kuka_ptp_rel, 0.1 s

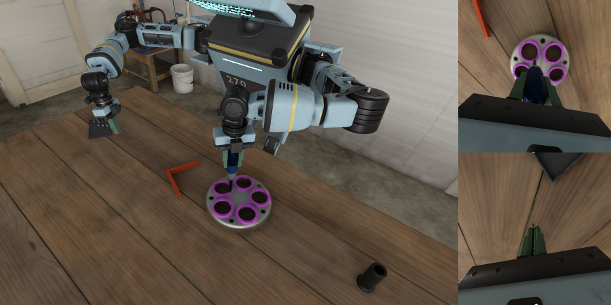R joints 126 64 -112 94 -76 68 89, 514 -373 70, 1 22 -98, -90 -42 -10, 2. L joints 130 40 -97 107 -82 88 -69, 488 177 181, 0 0 -100, -71 71 0, 33. Torso joints 378. Base. Camera 962 459 713, -63 -39 -67, -56 83 4

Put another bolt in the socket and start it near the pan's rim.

R: PTP_REL {A1 -1.16, A2 -0.63, A3 1.50, A4 1.55, A5 0.51, A6 -1.25, A7 -7.29}
R: GRIP(0.1)
L: GRIP(0.0)
